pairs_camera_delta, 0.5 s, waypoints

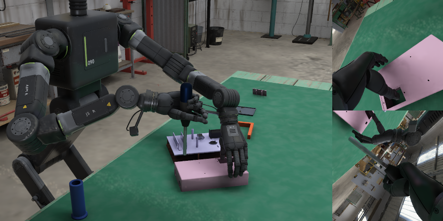R 101 24 1132, 77 33 -55, 62 -15 77, 0, tips 17 48 122, 23 58 124, 5 51 124, -10 37 74, -23 36 72. L 204 181 1336, 0 91 42, -17 -41 90, 93, tips 15 7 124, 21 -101 125, 4 -101 125, -13 -102 121, -28 -100 105. Base. Camera 719, -1 -93 -37

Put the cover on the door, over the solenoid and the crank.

R: position x=+0 y=-1 z=+0 rotation rx=+0.2 ry=-0.1 rz=+0.2 grip=+1 thumb thumb_x=+0 thumb_y=+5 thumb_z=-2 index index_x=-1 index_y=-2 index_z=+0 middle middle_x=+0 middle_y=-2 middle_z=-2 ring ring_x=+0 ring_y=+3 ring_z=-8 little little_x=+2 little_y=+3 little_z=-13 | L: position x=+0 y=+15 z=+4 rotation rx=-0.4 ry=-0.4 rz=+0.4 grip=+1 thumb thumb_x=+0 thumb_y=+1 thumb_z=+0 index index_x=+0 index_y=+0 index_z=+0 middle middle_x=+0 middle_y=-1 middle_z=+0 ring ring_x=+0 ring_y=+0 ring_z=+0 little little_x=+0 little_y=-2 little_z=+0 | base forward=+0 left=-1 turn_left=+0.0
